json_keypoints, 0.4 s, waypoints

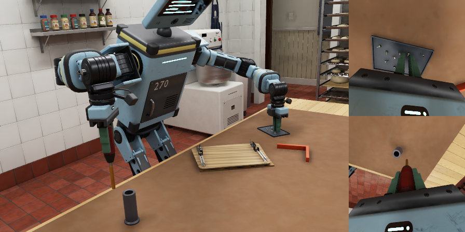R 474 -654 1027, 0 0 -100, 57 -82 0, 31. L 500 365 775, 0 -1 -100, 87 -49 1, 11. Base. Camera 1174 -1157 1352, -64 71 -29, 75 65 -6
{"right": {"points": [473.3, -653.8, 1147.2, 459.2, -633.2, 1027.1, 488.2, -674.6, 1027.3]}, "left": {"points": [500.1, 365.7, 895.1, 513.9, 357.5, 775.2, 487.1, 372.6, 775.0]}, "base": [0.0, 0.0, 0.000]}

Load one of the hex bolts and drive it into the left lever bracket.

{"right": {"points": [473.1, -653.6, 1148.2, 467.7, -645.3, 1028.2, 479.4, -662.1, 1028.3]}, "left": {"points": [500.1, 365.8, 895.1, 512.2, 358.5, 775.2, 488.8, 371.6, 775.0]}, "base": [0.0, 0.1, 0.000]}
